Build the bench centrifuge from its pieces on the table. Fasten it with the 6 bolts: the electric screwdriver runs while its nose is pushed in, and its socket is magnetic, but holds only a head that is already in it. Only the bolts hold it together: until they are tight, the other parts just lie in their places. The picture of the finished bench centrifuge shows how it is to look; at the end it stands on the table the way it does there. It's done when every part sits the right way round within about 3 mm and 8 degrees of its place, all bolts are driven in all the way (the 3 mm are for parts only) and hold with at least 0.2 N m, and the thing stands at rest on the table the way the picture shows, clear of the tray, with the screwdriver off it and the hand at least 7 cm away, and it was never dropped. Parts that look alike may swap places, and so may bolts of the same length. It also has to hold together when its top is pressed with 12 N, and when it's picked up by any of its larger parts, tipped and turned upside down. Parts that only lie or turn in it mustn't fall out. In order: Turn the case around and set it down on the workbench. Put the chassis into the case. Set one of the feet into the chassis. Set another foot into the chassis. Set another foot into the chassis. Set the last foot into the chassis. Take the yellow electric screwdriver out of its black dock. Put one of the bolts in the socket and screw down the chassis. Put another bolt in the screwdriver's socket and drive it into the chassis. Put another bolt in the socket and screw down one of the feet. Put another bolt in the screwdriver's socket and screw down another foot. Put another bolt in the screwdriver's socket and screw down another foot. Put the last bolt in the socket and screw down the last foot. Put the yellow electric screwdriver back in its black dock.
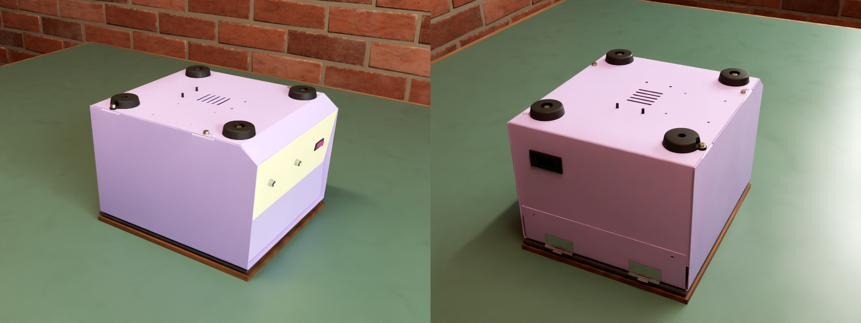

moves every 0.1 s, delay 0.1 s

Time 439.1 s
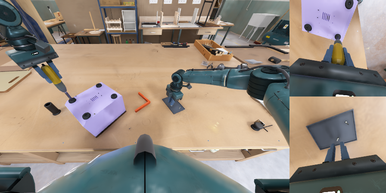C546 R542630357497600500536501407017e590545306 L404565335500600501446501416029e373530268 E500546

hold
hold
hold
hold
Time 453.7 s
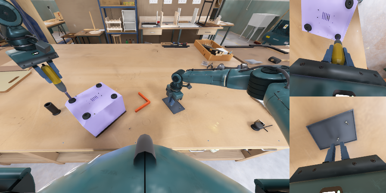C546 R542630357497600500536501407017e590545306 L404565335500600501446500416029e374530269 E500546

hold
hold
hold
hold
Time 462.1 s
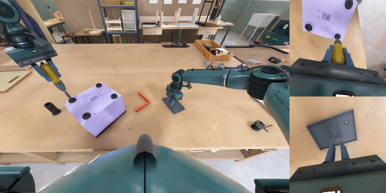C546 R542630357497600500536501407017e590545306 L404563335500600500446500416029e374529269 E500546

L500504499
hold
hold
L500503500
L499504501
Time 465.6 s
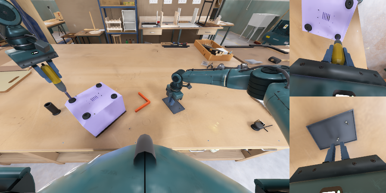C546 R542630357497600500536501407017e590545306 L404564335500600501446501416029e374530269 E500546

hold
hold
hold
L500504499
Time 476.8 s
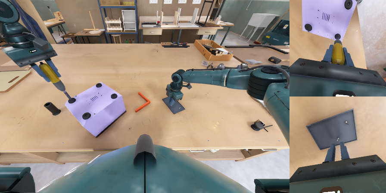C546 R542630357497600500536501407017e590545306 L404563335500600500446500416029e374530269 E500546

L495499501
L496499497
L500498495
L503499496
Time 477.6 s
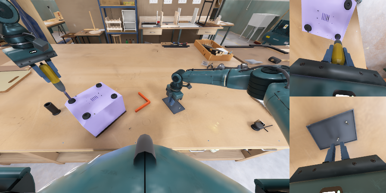C546 R542630357497600500536501407017e590545306 L404563334500600500446500416029e374529268 E500546

L499502501
L500503500
L500504500
hold
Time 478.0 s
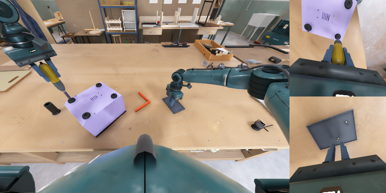C546 R542629357497600500536501407017e590544306 L403563335500600500446500416029e374529268 E500546

L500504501
hold
L499503501
hold
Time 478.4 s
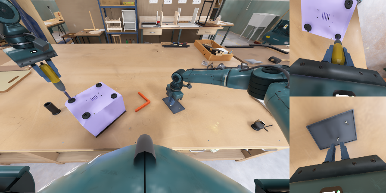C546 R542629357497600500536501407017e590545306 L404563335500600500446500416029e374529269 E500546

L500502500
L501502500
hold
L500503501
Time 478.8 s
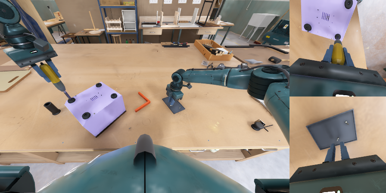C546 R542629357497600500536501407017e590545306 L404563335500600500446500416029e374529269 E500546

hold
L500503500
hold
hold
hold
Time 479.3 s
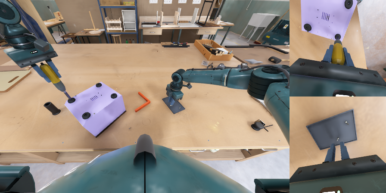C546 R542629357497600500536501407017e590544306 L404564335500600500446500416029e374529269 E500546

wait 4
L500503501
hold
hold
L500504500
hold
hold
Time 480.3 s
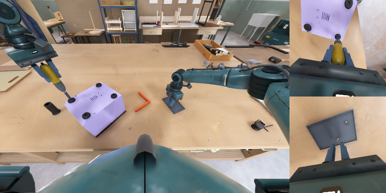C546 R542629357497600500536501407017e590544306 L404564335500600500446500416029e374529269 E500546

hold
hold
hold
hold
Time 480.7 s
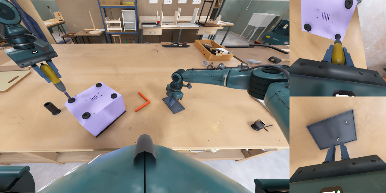C546 R542629357497600500536501407017e590544306 L404564335500600500446500416029e374529269 E500546

hold
hold
L500504501
hold
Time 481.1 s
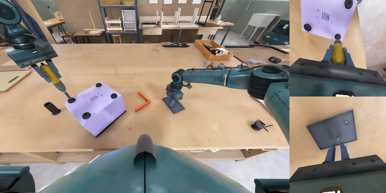C546 R542629357497600500536501407017e590544306 L404564335500600500446500416029e374529269 E500546

hold
hold
hold
hold
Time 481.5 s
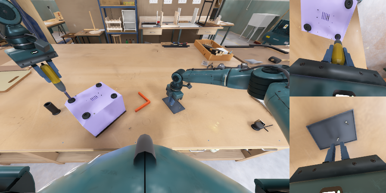C546 R542629357497600500536501407017e590544306 L404564335499600500446500416029e374529269 E500546

hold
hold
L500504501
L500505500
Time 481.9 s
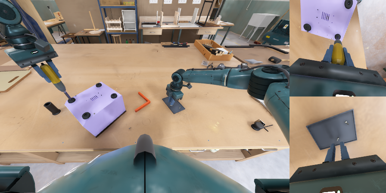C546 R542629357497600500536501407017e590544306 L404564335499600500446500416028e374529269 E500546

hold
hold
hold
hold
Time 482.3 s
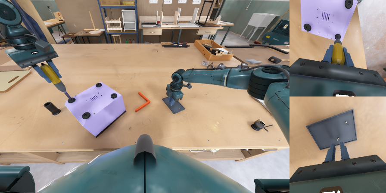C546 R542629357497600500536501407017e590545306 L404564335499600500446500416029e374529269 E500546

hold
hold
hold
hold
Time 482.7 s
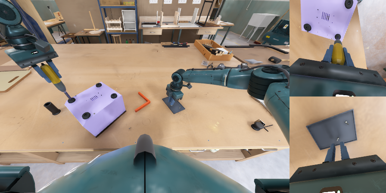C546 R542629357497600500536501407017e590545306 L404564335499600500446500416029e374529269 E500546

hold
hold
hold
hold
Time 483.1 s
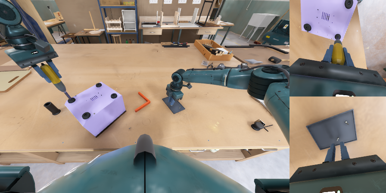C546 R542629357497600500536501407017e590545306 L404564335500600500446500416029e374529269 E500546

hold
hold
hold
hold
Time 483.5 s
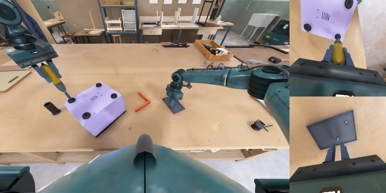C546 R542629357497600500536501407017e590544306 L404564335499600500446500416029e374529269 E500546

hold
hold
hold
hold
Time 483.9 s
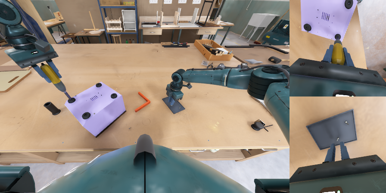C546 R542629357497600500536501407017e590545306 L404564335500600500446500416029e374529269 E500546

hold
hold
L500505501
hold
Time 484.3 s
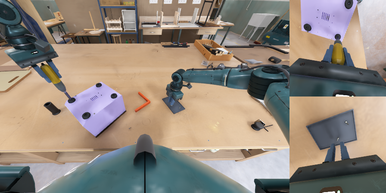C546 R542629357497600500536501407017e590545306 L404564335500600500446500416029e374529269 E500546

hold
hold
hold
hold
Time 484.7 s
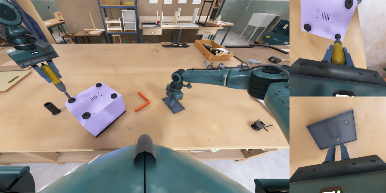C546 R542629357497600500536501407017e590545306 L404564335499600500446500416029e374529269 E500546

hold
hold
hold
hold
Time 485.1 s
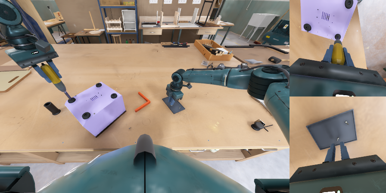C546 R542629357497600500536501407017e590545306 L404564335499600500446500416029e374529269 E500546

hold
hold
hold
hold
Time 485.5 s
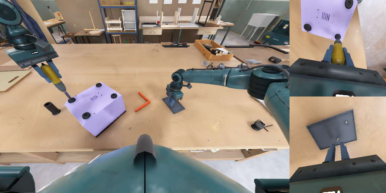C546 R542629357497600500536501407017e590544306 L404564335500600500446500416029e374529269 E500546

hold
hold
L499505500
hold
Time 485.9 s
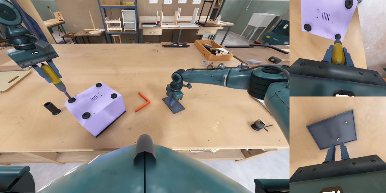C546 R542629357497600500536501407017e590544306 L404564335500600500446500416029e374529269 E500546

hold
hold
hold
hold
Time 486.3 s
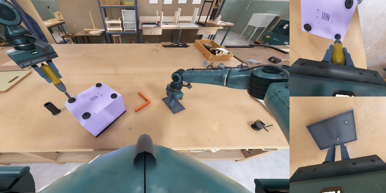C546 R542629357497600500536501407017e590545306 L404564335500600500446500416029e374529269 E500546

L500505500
hold
hold
hold
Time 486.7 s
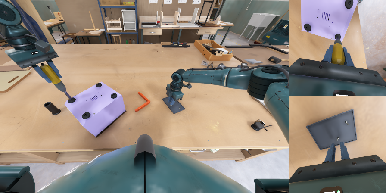C546 R542629357497600500536501407017e590545306 L404564335500600500446500416029e374529269 E500546

hold
hold
hold
hold
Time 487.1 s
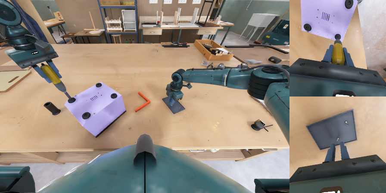C546 R542629357497600500536501407017e590545306 L404564335500600501446500416029e374529269 E500546

hold
hold
hold
hold
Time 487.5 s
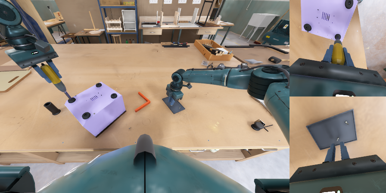C546 R542629357497600500536501407017e590545306 L404564335500600501446500416029e374529269 E500546

hold
hold
hold
hold
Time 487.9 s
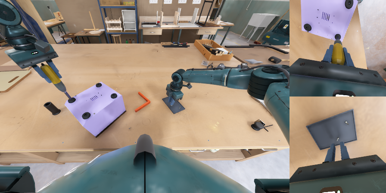C546 R542629357497600500536501407017e590545306 L404564335500600501446500416029e374529268 E500546

hold
hold
hold
hold
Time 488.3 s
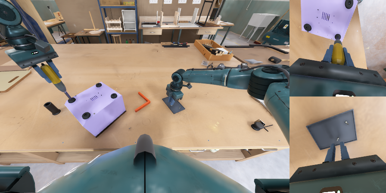C546 R542629357497600500536501407017e590545306 L404564335500600501446500416029e374529269 E500546

hold
hold
hold
hold
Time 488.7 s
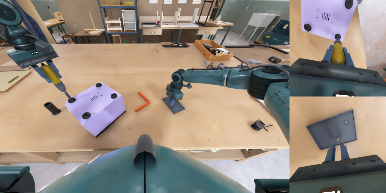C546 R542629357497600500536501407017e590545306 L404564335500600500446500416028e374529269 E500546

hold
hold
hold
hold
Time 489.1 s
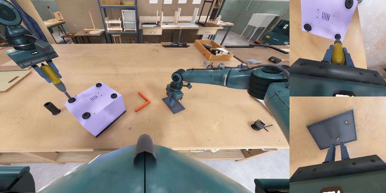C546 R542629357497600500536501407017e590545306 L404564335500600501446500416029e374529269 E500546

L500503500
L500498501
L500496501
L500496500
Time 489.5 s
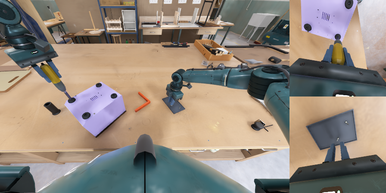C546 R542629357497600500536501407017e590544306 L404563335500600500446500416029e374529269 E500546

L500495500
hold
hold
hold
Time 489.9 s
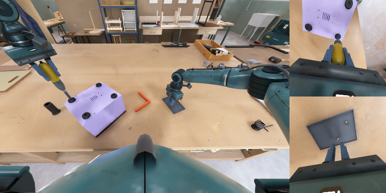C546 R542629357497600500536501407017e590544306 L404562335500600500446500416029e374529269 E500546

hold
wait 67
R497496498500499500504
R490489493500496500500
R481483487500493500500 L501498499
